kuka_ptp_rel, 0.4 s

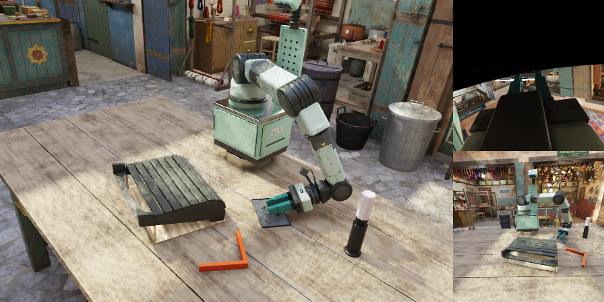R joints -62 83 26 87 -76 97 -3, 232 312 35, 72 -60 -35, 64 77 0, 28. Camera 998 838 713, -63 -62 -47, -71 70 5

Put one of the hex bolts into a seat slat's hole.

PTP_REL {A1 -0.28, A2 0.66, A3 -0.16, A4 -0.92, A5 -0.06, A6 -0.08, A7 -0.26}
GRIP(12.2)
